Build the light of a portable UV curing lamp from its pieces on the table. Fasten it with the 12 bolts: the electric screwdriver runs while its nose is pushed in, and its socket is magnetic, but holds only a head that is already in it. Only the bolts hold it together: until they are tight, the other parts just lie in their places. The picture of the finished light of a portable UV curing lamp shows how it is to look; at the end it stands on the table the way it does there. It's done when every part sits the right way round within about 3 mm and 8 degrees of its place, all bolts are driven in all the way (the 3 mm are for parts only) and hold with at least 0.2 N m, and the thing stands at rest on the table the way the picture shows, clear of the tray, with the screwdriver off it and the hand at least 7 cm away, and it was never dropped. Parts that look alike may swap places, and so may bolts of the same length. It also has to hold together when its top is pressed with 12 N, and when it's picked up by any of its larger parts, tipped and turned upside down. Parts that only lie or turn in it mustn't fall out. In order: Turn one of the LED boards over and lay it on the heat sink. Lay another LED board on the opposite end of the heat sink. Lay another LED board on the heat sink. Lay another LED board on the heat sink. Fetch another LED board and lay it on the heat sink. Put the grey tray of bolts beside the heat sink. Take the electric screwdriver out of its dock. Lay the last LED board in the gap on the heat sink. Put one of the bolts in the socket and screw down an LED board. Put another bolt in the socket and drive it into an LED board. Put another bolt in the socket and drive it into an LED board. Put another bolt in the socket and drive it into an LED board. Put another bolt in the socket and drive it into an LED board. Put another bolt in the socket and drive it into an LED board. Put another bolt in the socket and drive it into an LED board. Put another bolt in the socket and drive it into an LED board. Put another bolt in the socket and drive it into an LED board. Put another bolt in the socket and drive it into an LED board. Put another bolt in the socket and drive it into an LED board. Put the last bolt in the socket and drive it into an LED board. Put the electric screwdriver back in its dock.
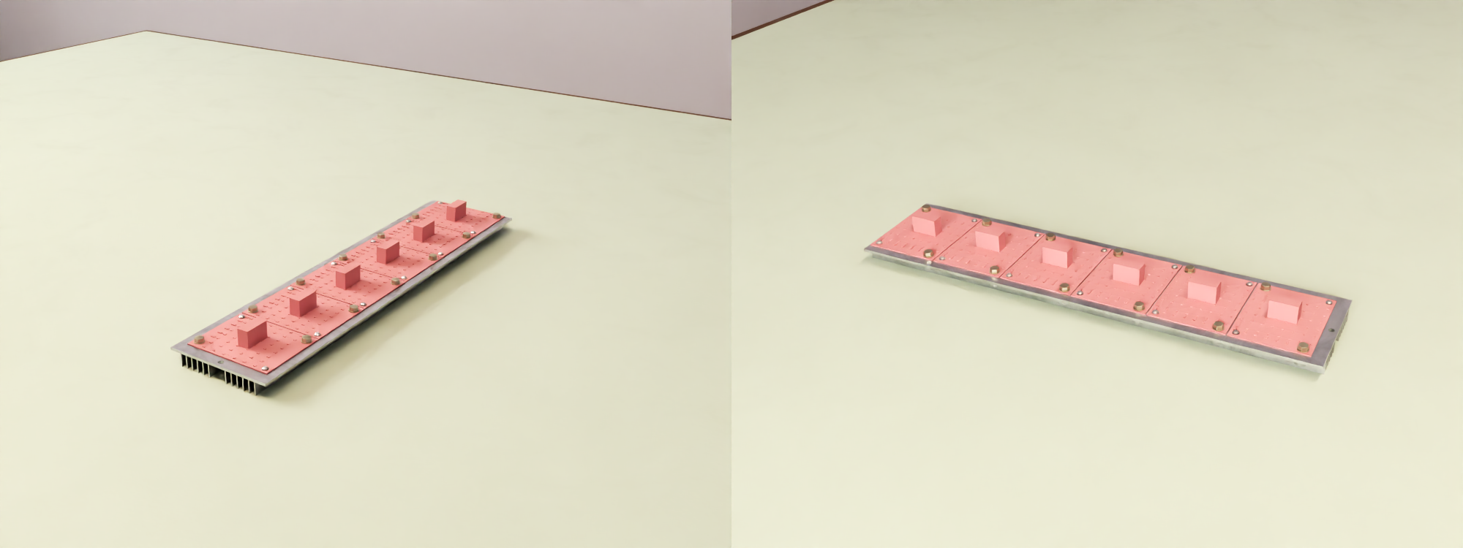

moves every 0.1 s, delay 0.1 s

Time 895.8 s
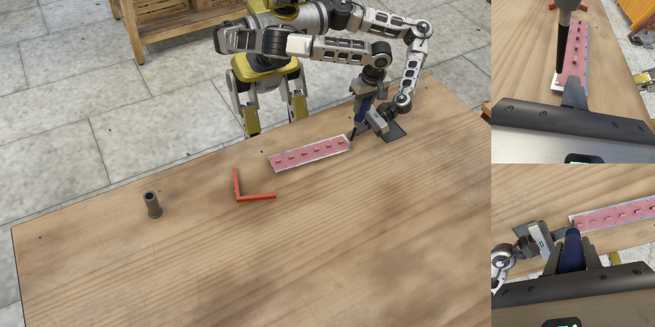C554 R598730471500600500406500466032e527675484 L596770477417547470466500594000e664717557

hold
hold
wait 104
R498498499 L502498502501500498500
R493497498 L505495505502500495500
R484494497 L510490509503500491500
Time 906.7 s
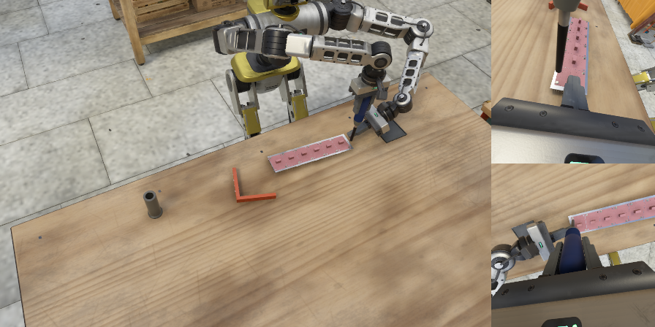C554 R597730470500600500406500466032e526675484 L597769478418549470466499594000e664717557

R475491495 L516485514505500486500
R466488492 L521479519507500480500
R459487490e459483490 L526475524509500476500
R455486488 L529472526510500474500
R454486488 L530472527511500473500
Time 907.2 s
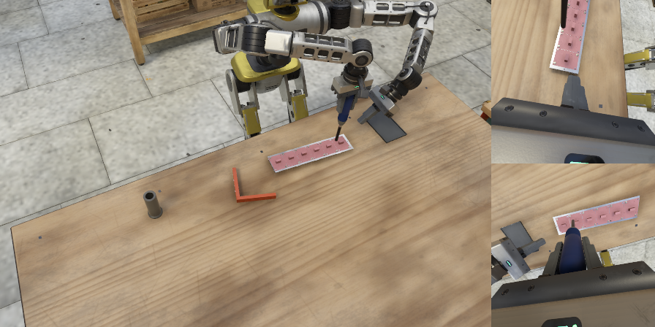C554 R580725466500600500406500466032e511668480 L608759487439576477466500594000e665703565

R454487489 L529473527511500472500
R454486491 L529473528511500472500e496476505
R454485491 L528474527511500474500
R455484489 L525477524510500477500
R455485488 L520482519508500482500
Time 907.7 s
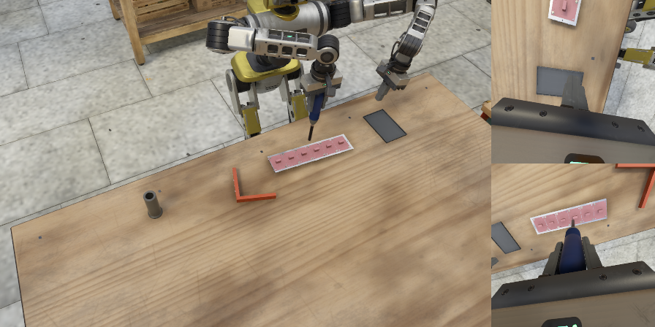C554 R555717461500600500406500466032e487664477 L624745501483598493465500594000e664691570

R454486489e460499506 L514488513506501487500
R453486489 L508493508504501492500
R453486489
R456487490
R462487492 L500500500
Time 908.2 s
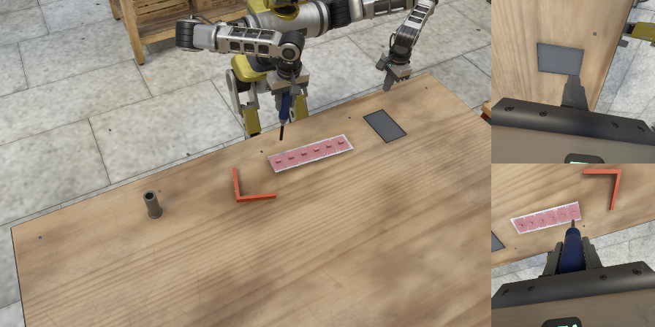C554 R530710455500600500406500466032e465665481 L629740506500600500465500594000e663687570

R470489494
R480492496
R488495498
R495497499e497498504
hold
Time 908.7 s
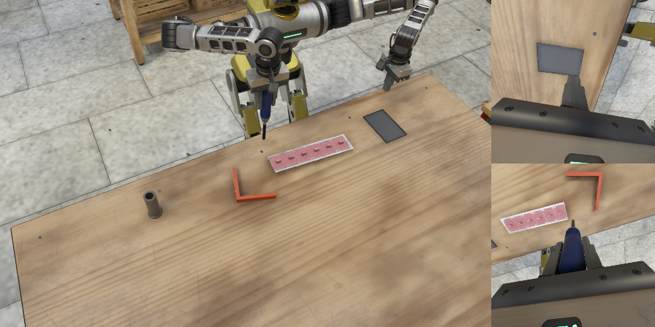C554 R517706453500600500406500466032e454668484 L629740506500600500466500594000e663687570

hold
hold
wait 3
B500500498
R498499501500501500500 L499500498 B500500493
R494499501 L497500495500501500500 B500500486
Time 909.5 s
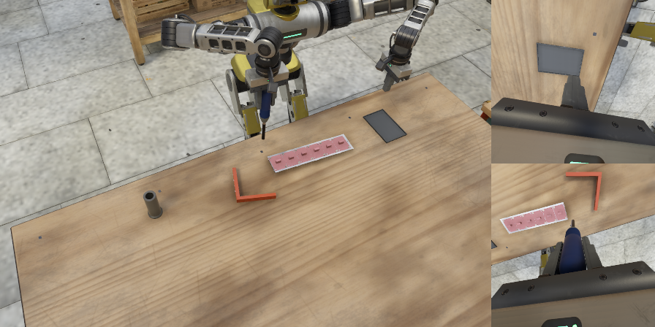C554 R517706453500600500406500467032e454667485 L629740506500600500466500594000e663687569

R490499501500502500500 L494500492500503500500 B500500478
R487499502500503500500 L493500491500503500500 B500500471
R487499503500504500500 L492500490500503500500 B500500464
R488499504500504500500 L492500490500503500500 B500500458
R488499504500503500500 L492500491500503500500 B500500452
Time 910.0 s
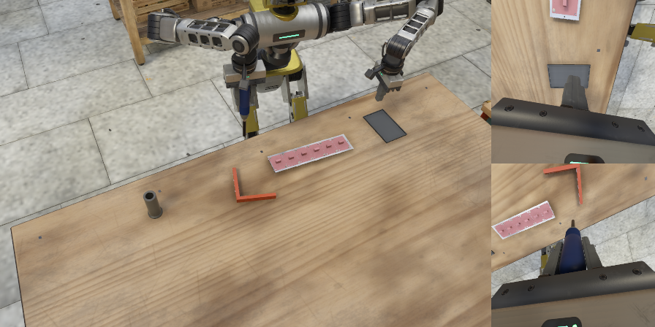C554 R500706457500600500402500482032e443669494 L618740492500600501480499598000e661685553

R489499504500502500500 L492499492500503500500 B500500446
R489499504500503500500 L492499493499503500500 B500500440
R490499505500503500500 L492500494499503500500 B500500435
R491498505500502500500 L492500495500503500500 B500500431
R493498505500502500500 L492500495 B500500427
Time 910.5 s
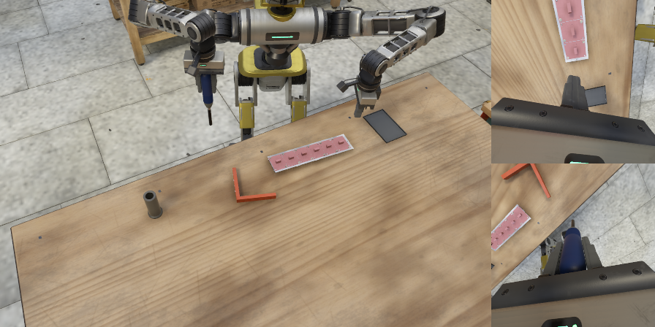C554 R471706471500600500400500509032e425671519 L594740472500600500508500600000e652683522

R494499505500502500500 L493500496500502500500 B500500424
R494499505500502500500 L494500497 B500500421
R495499504 L495500498500502500500 B500500418
R497499504500501500500 L496500499 B500500417
R498499503 L497500499 B500500416
